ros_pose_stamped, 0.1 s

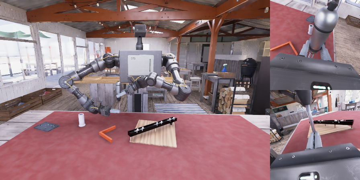R 282 -197 94, 34 94 0, 94 -34 0, 3. L 285 -191 225, -8 -87 -48, -100 9 0, 35. Base. Camera 1359 -188 527, -96 11 -24, 11 99 0
right_pose: {position: {x: 0.2819, y: -0.1967, z: 0.0942}, orientation: {x: -0.578, y: -0.407, z: -0.580, w: 0.405}}
right_gripper: {position: 0.0028}
left_pose: {position: {x: 0.2850, y: -0.1910, z: 0.2254}, orientation: {x: 0.581, y: -0.634, z: 0.344, w: 0.378}}
left_gripper: {position: 0.0354}
base: {forward: 0.0000, left: 0.0000, turn_left: 0.000}

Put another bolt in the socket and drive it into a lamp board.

right_pose: {position: {x: 0.2811, y: -0.1963, z: 0.0926}, orientation: {x: -0.578, y: -0.406, z: -0.581, w: 0.405}}
right_gripper: {position: 0.0053}
left_pose: {position: {x: 0.2853, y: -0.1909, z: 0.2235}, orientation: {x: 0.581, y: -0.634, z: 0.344, w: 0.376}}
left_gripper: {position: 0.0005}
base: {forward: 0.0001, left: 0.0001, turn_left: 0.000}
